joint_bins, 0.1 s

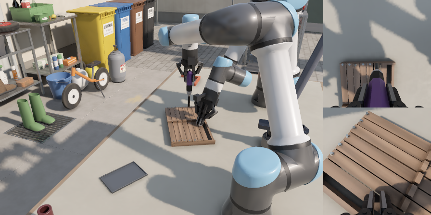R joints 35 12 142 178 80 -23, 323 -17 813, 22 38 -90, 87 -50 0, 9. L joints 47 29 77 106 89 163, 429 -174 951, -1 -2 -100, -90 -44 2, 28. Camera 72 1046 1454, 34 -82 -47, -93 -38 -2

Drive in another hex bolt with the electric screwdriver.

128 128 128 128 128 128 28 128 128 128 128 128 128 55
